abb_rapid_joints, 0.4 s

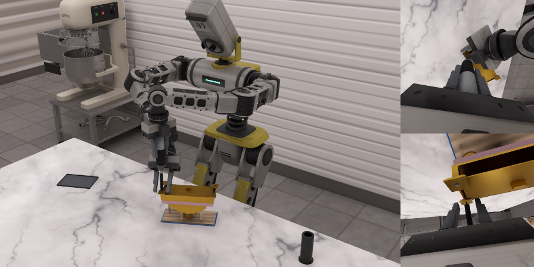R joints 96 0 -120 80 -125 39 -104, 554 105 133, 58 33 -74, -50 87 0, 36. L joints 98 18 -86 63 -86 99 -60, 552 105 278, 0 -1 -100, -97 26 -1, 31. Torso joints 406. Base. Camera 1643 1178 1031, -71 -58 -41, -63 78 -2
T_ROB_R: MoveAbsJ [96.1,0.1,-120.3,79.7,-124.9,39.4,-103.5], vmax, fine, tool0;
T_ROB_R: g_MoveTo 36.4;
T_ROB_L: MoveAbsJ [97.5,18.0,-85.5,62.6,-86.2,98.7,-59.9], vmax, fine, tool0;
T_ROB_L: g_MoveTo 30.7;
Set_torso [406.2];
Set_base [0.0,0.0,0.0];

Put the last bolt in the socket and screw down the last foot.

T_ROB_R: MoveAbsJ [96.0,0.1,-120.3,79.6,-124.9,39.4,-103.6], vmax, fine, tool0;
T_ROB_R: g_MoveTo 0.0;
T_ROB_L: MoveAbsJ [97.4,18.0,-85.6,62.6,-86.3,98.6,-59.9], vmax, fine, tool0;
T_ROB_L: g_MoveTo 20.7;
Set_base [0.1,0.1,0.0];
